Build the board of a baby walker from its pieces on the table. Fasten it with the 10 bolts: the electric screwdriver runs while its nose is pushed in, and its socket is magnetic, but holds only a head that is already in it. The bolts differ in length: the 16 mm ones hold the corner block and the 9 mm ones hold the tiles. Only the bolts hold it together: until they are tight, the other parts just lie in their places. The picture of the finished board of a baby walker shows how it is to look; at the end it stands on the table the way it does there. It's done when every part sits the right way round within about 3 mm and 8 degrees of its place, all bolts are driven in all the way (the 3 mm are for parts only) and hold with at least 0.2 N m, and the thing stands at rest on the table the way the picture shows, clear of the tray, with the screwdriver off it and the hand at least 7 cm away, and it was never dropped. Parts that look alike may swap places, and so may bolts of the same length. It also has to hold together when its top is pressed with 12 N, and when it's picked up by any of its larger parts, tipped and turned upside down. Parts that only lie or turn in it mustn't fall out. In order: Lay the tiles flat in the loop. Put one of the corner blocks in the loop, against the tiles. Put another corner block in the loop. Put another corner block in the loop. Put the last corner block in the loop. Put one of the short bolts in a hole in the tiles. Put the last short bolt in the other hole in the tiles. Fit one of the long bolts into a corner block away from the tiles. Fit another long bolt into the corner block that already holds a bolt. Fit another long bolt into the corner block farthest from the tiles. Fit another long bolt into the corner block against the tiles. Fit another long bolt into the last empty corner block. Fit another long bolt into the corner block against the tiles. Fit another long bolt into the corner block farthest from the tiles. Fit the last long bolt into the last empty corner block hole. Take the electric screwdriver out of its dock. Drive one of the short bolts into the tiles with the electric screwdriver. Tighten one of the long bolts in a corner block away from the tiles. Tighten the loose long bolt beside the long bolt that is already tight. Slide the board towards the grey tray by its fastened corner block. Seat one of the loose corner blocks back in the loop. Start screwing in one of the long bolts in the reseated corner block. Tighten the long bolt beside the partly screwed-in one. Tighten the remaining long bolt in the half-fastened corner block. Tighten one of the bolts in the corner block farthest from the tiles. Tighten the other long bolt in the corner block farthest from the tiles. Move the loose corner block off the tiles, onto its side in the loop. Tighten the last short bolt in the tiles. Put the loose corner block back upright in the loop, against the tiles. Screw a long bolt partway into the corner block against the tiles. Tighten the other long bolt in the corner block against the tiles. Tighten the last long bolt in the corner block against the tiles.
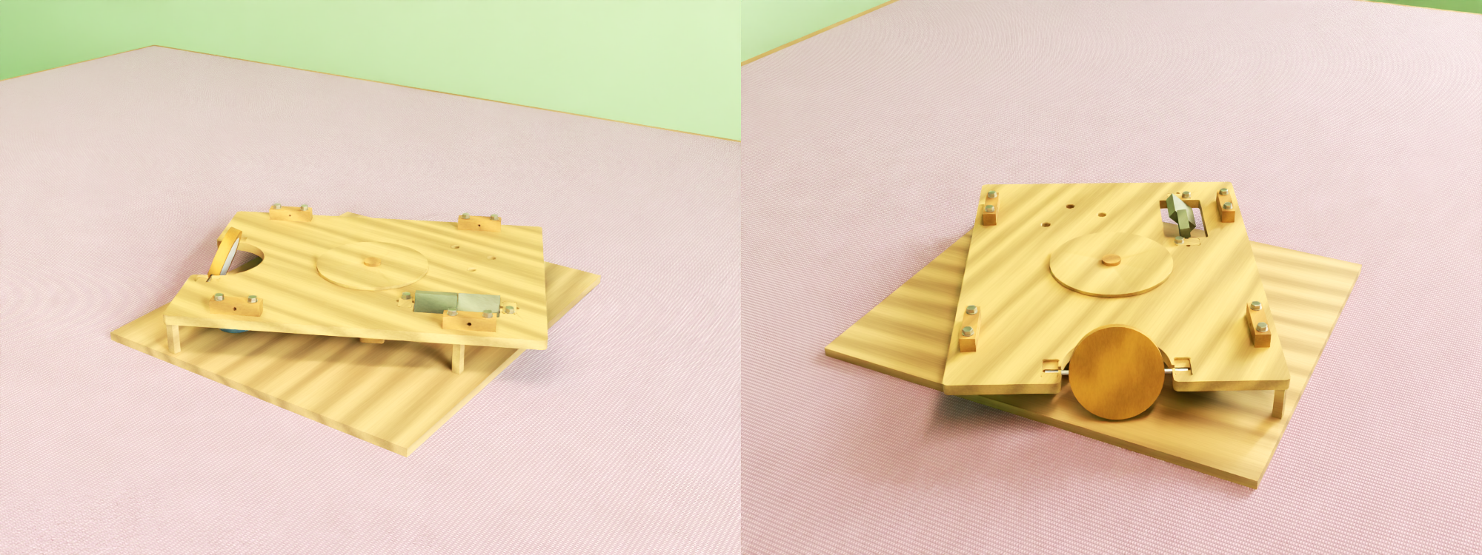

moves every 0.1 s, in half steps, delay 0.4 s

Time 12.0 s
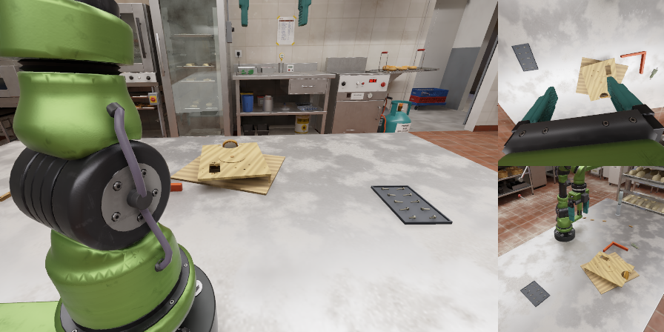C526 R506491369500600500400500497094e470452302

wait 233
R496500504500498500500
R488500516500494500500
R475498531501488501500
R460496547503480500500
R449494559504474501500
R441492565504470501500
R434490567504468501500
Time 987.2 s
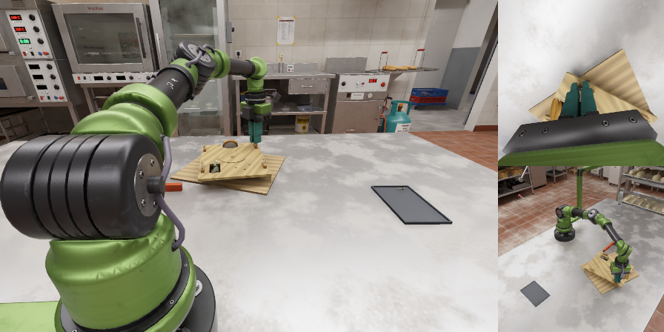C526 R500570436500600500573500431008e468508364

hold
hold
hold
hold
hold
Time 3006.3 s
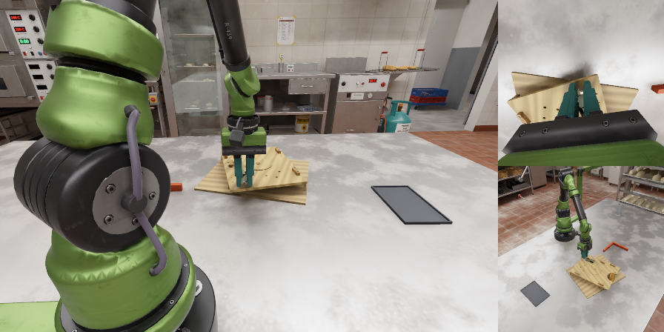C526 R491572368499600500400499492015e478457317

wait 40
R499502499
hold
hold
hold
hold
hold
hold
R501500501
hold
hold
hold
hold
hold
R500498500500500500497
hold
hold
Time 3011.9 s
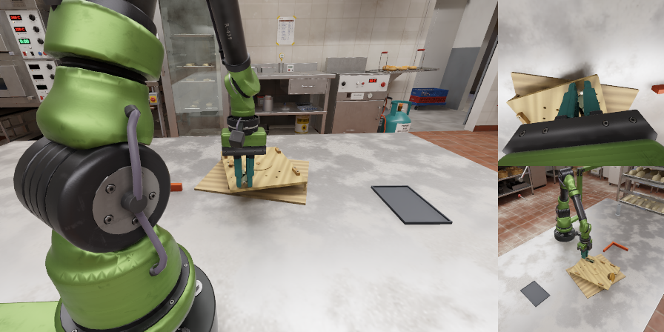C526 R491573368499600500400499492015e478457318

hold
R500500500500500500497
hold
R500502500500500500497
hold
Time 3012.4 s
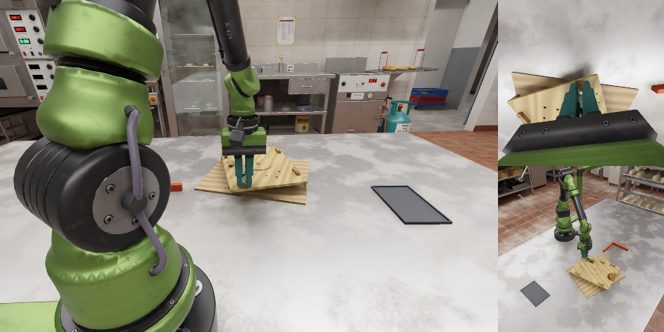C526 R491572368499600500400499492012e478457317

hold
hold
hold
R500500500500500500506
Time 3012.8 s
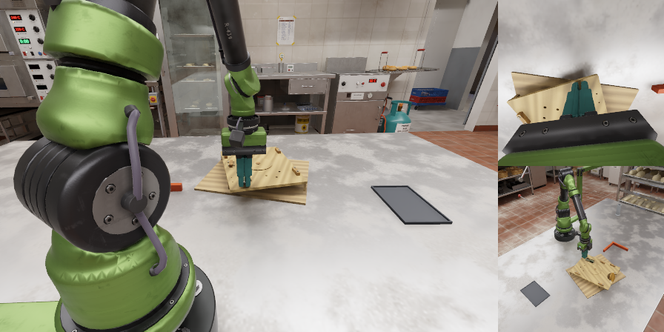C526 R491572368499600500400499492005e478457317

hold
hold
hold
hold
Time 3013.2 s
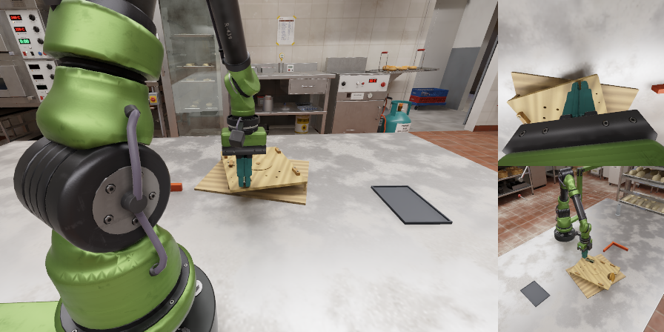C526 R491572368499600500400499492005e478457317

hold
hold
hold
hold
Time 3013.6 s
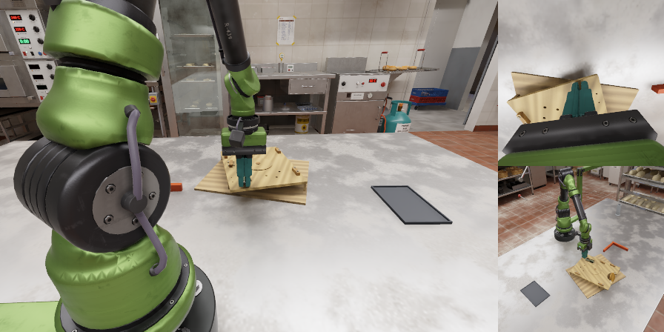C526 R491572368499600500400499492005e478457317

hold
hold
hold
R500502500
